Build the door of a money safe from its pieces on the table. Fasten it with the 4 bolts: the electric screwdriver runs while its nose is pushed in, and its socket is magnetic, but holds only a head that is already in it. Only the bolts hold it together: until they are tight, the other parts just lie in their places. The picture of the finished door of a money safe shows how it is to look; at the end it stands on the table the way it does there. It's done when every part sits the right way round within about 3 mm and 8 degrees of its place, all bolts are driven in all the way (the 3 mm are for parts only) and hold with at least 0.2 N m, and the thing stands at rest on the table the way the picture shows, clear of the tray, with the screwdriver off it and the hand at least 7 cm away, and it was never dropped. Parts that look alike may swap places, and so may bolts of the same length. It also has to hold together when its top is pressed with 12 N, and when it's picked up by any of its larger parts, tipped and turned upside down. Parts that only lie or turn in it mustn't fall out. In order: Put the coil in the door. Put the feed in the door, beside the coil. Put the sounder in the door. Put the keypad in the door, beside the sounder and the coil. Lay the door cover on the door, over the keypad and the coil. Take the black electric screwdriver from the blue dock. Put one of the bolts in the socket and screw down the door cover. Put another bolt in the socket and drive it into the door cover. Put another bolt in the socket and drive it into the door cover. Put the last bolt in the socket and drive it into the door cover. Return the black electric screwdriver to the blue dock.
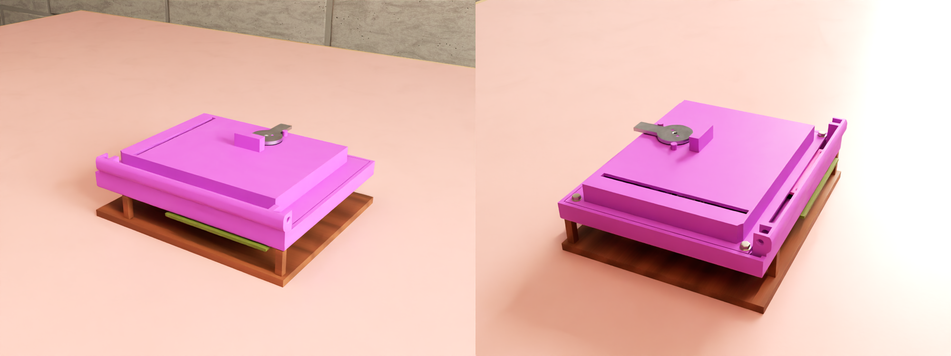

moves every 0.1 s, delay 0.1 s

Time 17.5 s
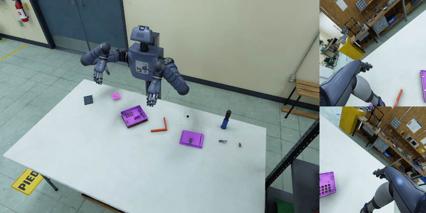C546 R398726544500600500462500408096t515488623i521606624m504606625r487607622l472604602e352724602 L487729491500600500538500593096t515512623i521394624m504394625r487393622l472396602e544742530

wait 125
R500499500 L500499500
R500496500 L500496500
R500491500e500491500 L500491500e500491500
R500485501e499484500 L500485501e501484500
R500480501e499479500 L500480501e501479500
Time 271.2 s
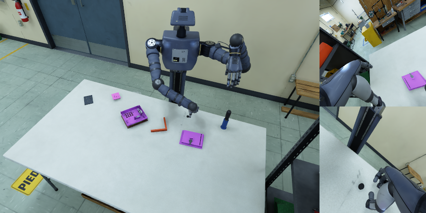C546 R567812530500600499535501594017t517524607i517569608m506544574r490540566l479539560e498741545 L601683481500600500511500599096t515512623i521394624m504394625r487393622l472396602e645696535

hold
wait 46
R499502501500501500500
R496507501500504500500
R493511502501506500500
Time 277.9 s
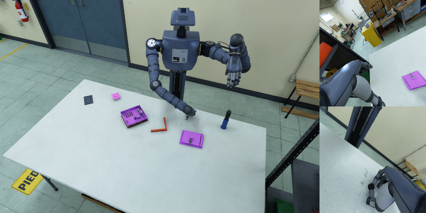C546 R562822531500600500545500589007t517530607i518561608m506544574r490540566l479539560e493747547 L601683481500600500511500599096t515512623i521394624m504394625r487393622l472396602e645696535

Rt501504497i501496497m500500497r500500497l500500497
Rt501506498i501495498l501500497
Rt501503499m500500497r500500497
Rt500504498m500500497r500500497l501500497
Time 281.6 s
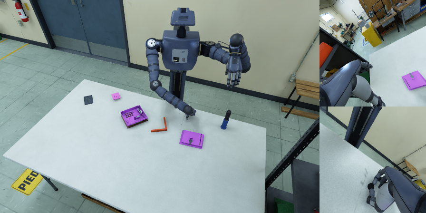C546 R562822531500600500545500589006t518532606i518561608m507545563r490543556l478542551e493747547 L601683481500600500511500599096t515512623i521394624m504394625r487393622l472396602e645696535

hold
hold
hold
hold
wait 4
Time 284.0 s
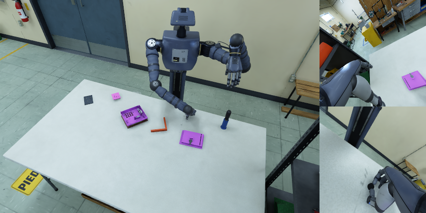C546 R562821532500600500545500589006t517532606i518561608m507545563r490543556l478542551e492747547 L601683481500600500511500599096t515512623i521394624m504394625r487393622l472396602e645696535

R479487495501510501500t500503498
R469491494501514501500
R464494495501517501500
R465496495502517502500
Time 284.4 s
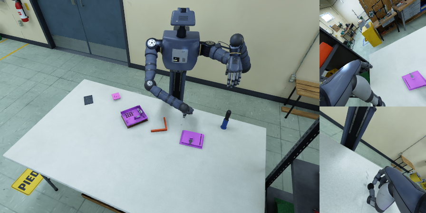C546 R552815530499600501560500580006t517532606i518561608m507545563r490543556l478542551e474745547 L601683481500600500511500599096t515512623i521394624m504394625r487393622l472396602e645696535

R469497495502515502500
R467497494501516501500
R461496493502519501500
R462496493502518501500
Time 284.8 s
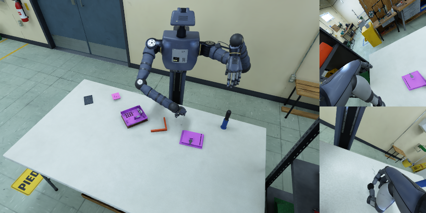C546 R537814527498600503578500562006t517532606i518561608m507545563r490543556l478542551e457743551 L601683481500600500511500599096t515512623i521394624m504394625r487393622l472396602e645696535

R466497495502516501500
R465496495502517501500
R461494494502518501500
R462493494502518501500
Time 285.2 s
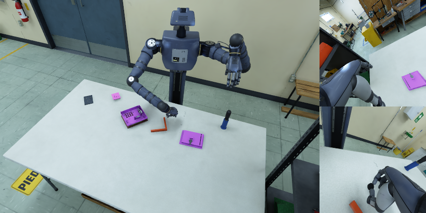C546 R523812525497600507590500543006t517532606i518561608m507545563r490543556l478542551e446742557 L601683481500600500511500599096t515512623i521394624m504394625r487393622l472396602e645696535

R466491495502516501500
R468489495502516500500
R467488495502516500500
R466486496502517501500
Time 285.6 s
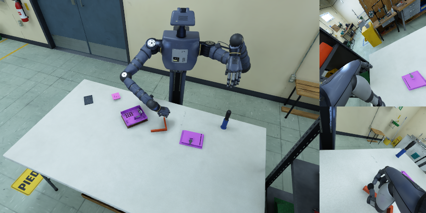C546 R507808523499599510598499518006t517532606i518561608m507545563r490543556l478542551e433738565 L601683481500600500511500599096t515512623i521394624m504394625r487393622l472396602e645696535

R466484495502517501500
R466485495502516500500
R468487495501515500500
R466490494502517500500t501503498
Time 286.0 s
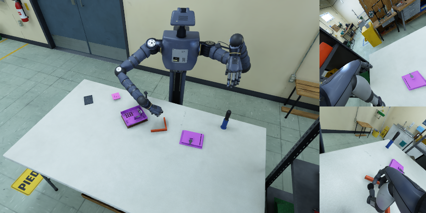C546 R491801521502599513599500490006t517532606i518561608m507545563r490543556l478542551e421731576 L601683481500600500511500599096t515512623i521394624m504394625r487393622l472396602e645696535

R461493493502519499500
R462496494502518499500
R467498495502515500500t500503498
R466500494502516500500
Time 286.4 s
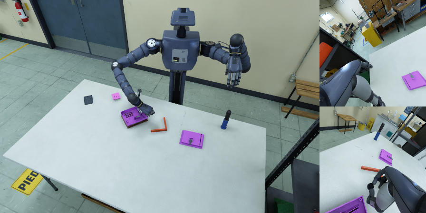C546 R475798519506599515593499464006t518532607i518560608m507545563r490543556l478542551e415727585 L601683481500600500511500599096t515512623i521394624m504394625r487393622l472396602e645696535

R460501493502519499500
R462501494501519499500
R467501495501516499500
R466503496501516499500
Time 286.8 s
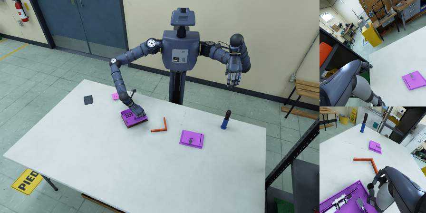C546 R461798516511598515582500443006t518532607i518560608m507545563r490543556l478542551e412724591 L601683481500600500511500599096t515512623i521394624m504394625r487393622l472396602e645696535

R462506495502519499500
R462508495502518499500
R466507496501516499500
R469509497500515499500
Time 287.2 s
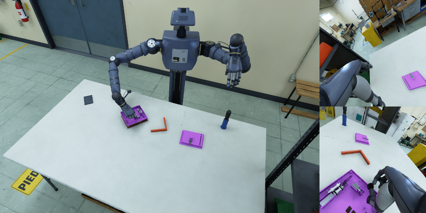C546 R446801514517598514564500423006t518532607i518560608m507545563r490543556l478542551e410723596 L601683481500600500511500599096t515512623i521394624m504394625r487393622l472396602e645696535

R471512496501515499500
R479514497501511499500
R489515498500505500500
R497512499
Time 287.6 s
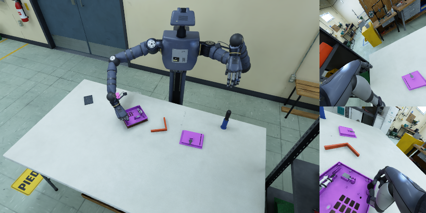C546 R433805513521597511547500412006t518532607i518560608m507545563r490543556l478542551e410724598 L601683482500600500511500599096t515512623i521394624m504394625r487393622l472396602e645696535

hold
hold
hold
hold
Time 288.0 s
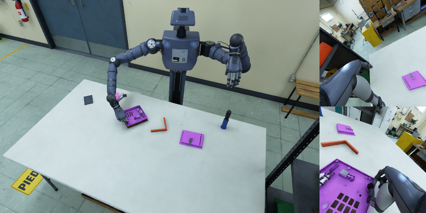C546 R433809513521597511546500411006t518532607i518560608m507545563r490543556l478542551e410726597 L601683481500600500511500599096t515512623i521394624m504394625r487393622l472396602e645696535

hold
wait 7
Rt499503498
hold
hold
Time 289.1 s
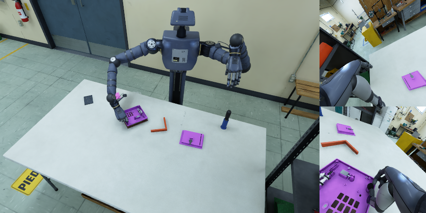C546 R433809513521597511546500411006t517532607i518560608m507545563r490543556l478542551e410725597 L601683481500600500511500599096t515512623i521394624m504394625r487393622l472396602e645696535

hold
hold
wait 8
Rt501503498
hold
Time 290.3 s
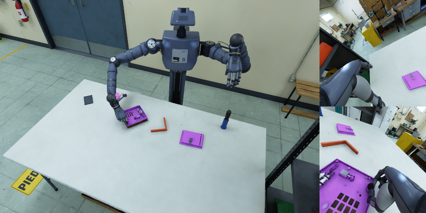C546 R433809513521597511546500411006t517532607i518560608m507545563r490543556l478542551e410726597 L601683481500600500511500599096t515512623i521394624m504394625r487393622l472396602e645696535

hold
hold
hold
hold
hold
Rt500503498
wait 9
R499502500499501500500
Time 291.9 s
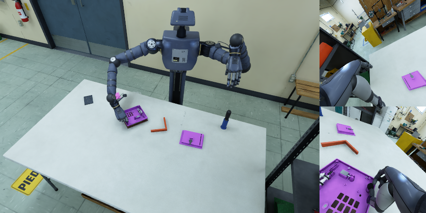C546 R433809513521597511546500411006t518532607i518560608m507545563r490543556l478542551e410725597 L601683481500600500511500599096t515512623i521394624m504394625r487393622l472396602e645696535

R498506499499501501500
R498509499499501502500
R499510499
R500508499
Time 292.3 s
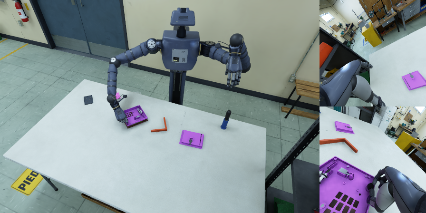C546 R432812512519598509545500411006t518532607i518560608m507545563r490543556l478542551e411727597 L601683481500600500511500599096t515512623i521394624m504394625r487393622l472396602e645696535

R501505499
R500503500
R500503501
R499502500
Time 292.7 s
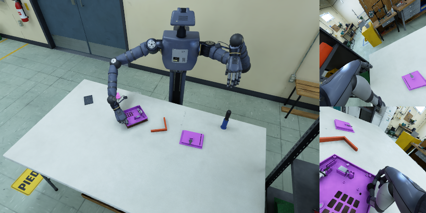C546 R432814512519598509545499411006t518532607i518560608m507545563r490543556l478542551e411728596 L601683481500600500511500599096t515512623i521394624m504394625r487393622l472396602e645696535

hold
hold
R498500499
R498500499499500501500
R499501500498500503500
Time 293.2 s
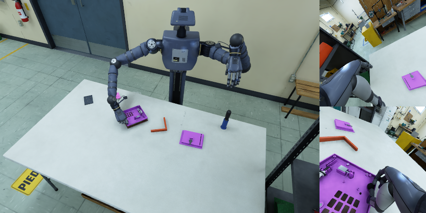C546 R432814512519598509545499411006t518532607i518560608m507545563r490543556l478542551e411728596 L601683481500600500511500599096t515512623i521394624m504394625r487393622l472396602e645696535

R499501501497500505500
R499501501496500508500
R500501501496500510500
R501501501495500510500t499503497
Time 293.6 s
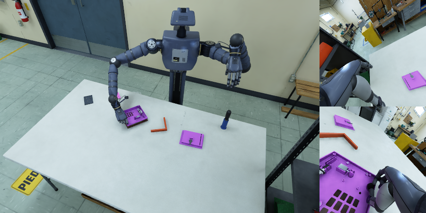C546 R431814512510599504545499411006t519532607i518560607m507545563r490543556l478542551e410726598 L601683482500600500511500599096t515512623i521394624m504394625r487393622l472396602e645696535

R502500501495500509500
R502500501496500507500
R501500500498500504500t499503498
hold
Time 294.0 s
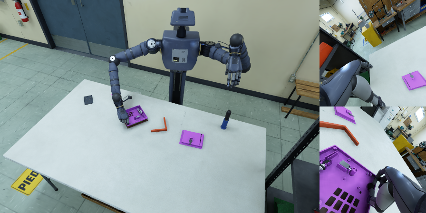C546 R431814512498600498545499411006t518532606i518561608m507545563r490543556l478542551e409723599 L601683481500600500511500599096t515512623i521394624m504394625r487393622l472396602e645696535

R501501500500500499500
hold
R500500500
hold
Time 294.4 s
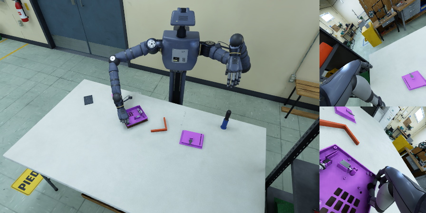C546 R432814512498600498545499411006t517532606i518561608m507545563r490543556l478542551e409723599 L601683481500600500511500599096t515512623i521394624m504394625r487393622l472396602e645696535

hold
hold
hold
hold
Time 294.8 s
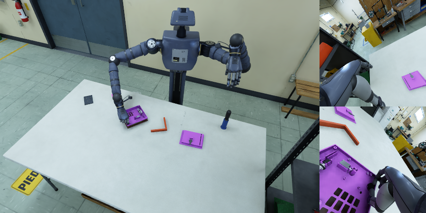C546 R432814512498600498545499411006t517532606i518561608m507545563r490543556l478542551e409723599 L601683481500600500511500599096t515512623i521394624m504394625r487393622l472396602e645696535

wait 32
Rt500502498
Rt500501499i500497499
Rt500499500i500501500
Rt500498500i500502500
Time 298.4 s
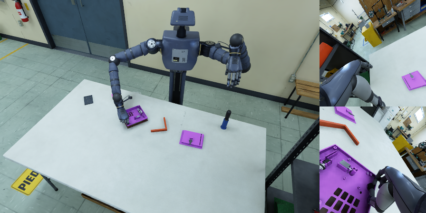C546 R431814512498600498545499411006t517532606i518561608m507545563r490543556l478542551e409723599 L601683481500600500511500599096t515512623i521394624m504394625r487393622l472396602e645696535

Rt500496501i500503500
Rt500495500i500504500
Ri499505500m500499504r500499502l500499501
Rt499497500m500499506r500498506l500498505
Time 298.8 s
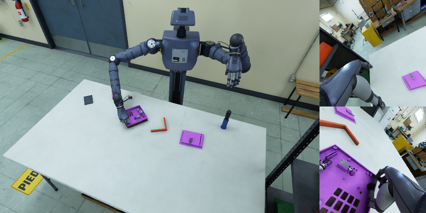C546 R432814512498600498545499411013t518527606i518565608m507545563r490542556l478541551e409723599 L601683481500600500511500599096t515512623i521394624m504394625r487393622l472396602e645696535

Rm500500506r500500505l500499504
R499495500m500500506r500499503l501498504
R498488499m500500505r500500502l501499504
R496484497t500501500m500499504r500500502l501499504
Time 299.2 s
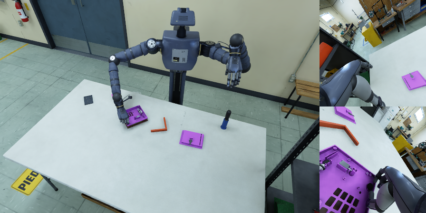C546 R431813512498600498545499411015t517525607i517567608m507544571r490541561l479539556e409723599 L601683481500600500511500599096t515512623i521394624m504394625r487393622l472396602e645696535

R494485496r500500502
R495489497r500500502
Rr500500502
Rm500500501r500500502
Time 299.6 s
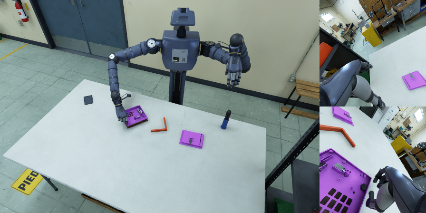C546 R429807510498600498545499411014t517526607i517567608m507543574r490541564l479539559e408720600 L601683481500600500511500599096t515512623i521394624m504394625r487393622l472396602e645696535

hold
Rr500499501
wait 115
R500498500
R500493500
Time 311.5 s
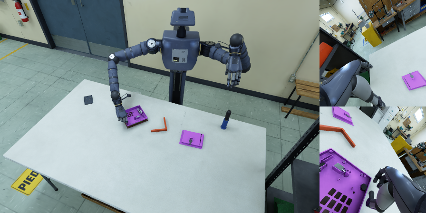C546 R429807510498600498545499411014t517527607i517568608m507543574r490540566l479539559e408720600 L601683481500600500511500599096t515512623i521394624m504394625r487393622l472396602e645696535

R500487500
R500481500
R500478500
R500481501
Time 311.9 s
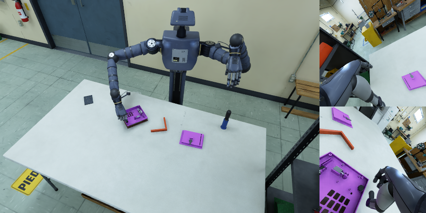C546 R429801510498600497545499411014t517527607i517568608m507543574r490540566l479539559e407718602 L601683481500600500511500599096t515512623i521394624m504394625r487393622l472396602e645696535

R500487501
hold
R500499500
hold
